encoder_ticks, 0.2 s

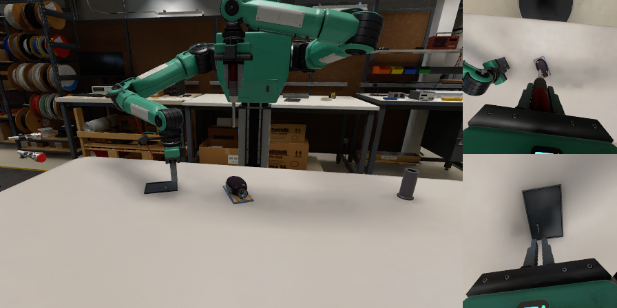R joints 56 47 -76 104 -115 84 122, 537 -233 806, 0 1 -100, -91 -41 0, 10. L joints 96 15 -80 103 -81 100 82, 493 -27 1123, 0 0 -100, 11 99 0, 30. Torso joints 661. Base. Camera 1291 103 1170, -93 -16 -33, -17 99 0
2683,2577,1180,3231,740,3004,3435,10,3145,2224,1134,3216,1122,3183,2984,30,661,0,0,2048

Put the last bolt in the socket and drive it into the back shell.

2677,2584,1176,3215,736,2985,3393,10,3146,2224,1134,3215,1123,3184,2984,0,661,0,0,2048
